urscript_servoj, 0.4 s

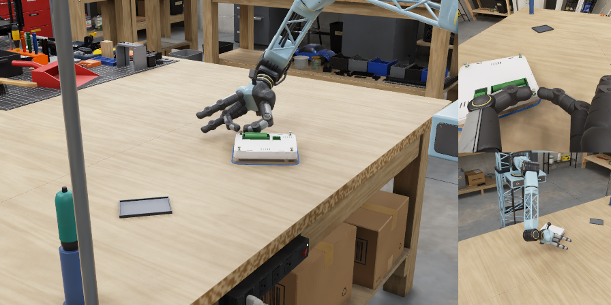R joints 11 73 -11 65 58 93 -59, 792 -10 47, -23 85 -48, 97 25 0, 9, tips 0 -17 158, 30 122 159, 0 15 160, -30 124 157. Torso joints 499. Camera -187 1253 602, 59 -72 -36, -78 -63 -1
servoj([0.1975, 1.2709, -0.1956, 1.1406, 1.0067, 1.6201, -1.0251])
rq_move(240)
set_thumb([0.000, -0.017, 0.158])
set_index([0.030, 0.122, 0.159])
set_middle([0.000, 0.015, 0.160])
set_ring([-0.030, 0.124, 0.157])
set_torso([0.499])

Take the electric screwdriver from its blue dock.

servoj([0.2008, 1.2599, -0.1958, 1.1436, 1.0025, 1.6267, -1.0209])
set_thumb([0.000, -0.018, 0.158])
set_index([0.030, 0.125, 0.157])
